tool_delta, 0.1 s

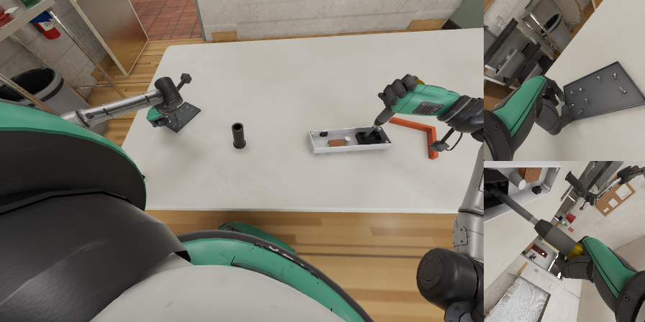R 390 316 402, -9 5 100, -99 8 -9, 0, tips 35 62 103, 20 36 70, 6 35 70, -9 31 65, -21 30 63. L -315 479 438, -3 100 2, 92 3 -40, 2, tips 17 -35 106, 18 -59 108, 7 -43 74, -10 -40 66, -22 -39 60. Base. Head 26 54. Camera 500, -5 88 48, 100 6 0

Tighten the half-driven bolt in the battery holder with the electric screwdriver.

R506500501500499500500t499503499i501508486m499509487r499511490l500510485 L500500500500500500501t500500500i500500500m500500500r500500500l500500500 B500500500
